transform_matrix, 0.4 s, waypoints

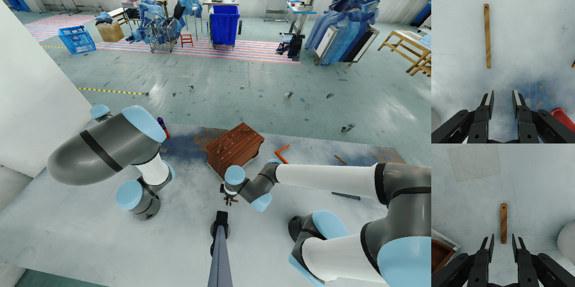R 164 -29 53, 0 0 -100, -100 6 0, 30. L 353 620 131, 0 -1 -100, 100 8 0, 30. Camera -87 11 856, 60 9 -80, 15 -99 0
right matrix: -0.060 -0.998 -0.003 0.164 -0.998 0.060 0.001 -0.029 -0.001 0.003 -1.000 0.053; gripper: 0.030
left matrix: -0.080 0.997 0.000 0.353 0.997 0.080 -0.015 0.620 -0.015 -0.001 -1.000 0.131; gripper: 0.030

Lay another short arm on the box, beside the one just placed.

right matrix: -0.060 -0.998 -0.003 0.164 -0.998 0.060 0.000 -0.028 0.000 0.003 -1.000 0.053
left matrix: -0.053 0.999 0.004 0.302 0.999 0.053 -0.004 0.733 -0.004 0.004 -1.000 0.073
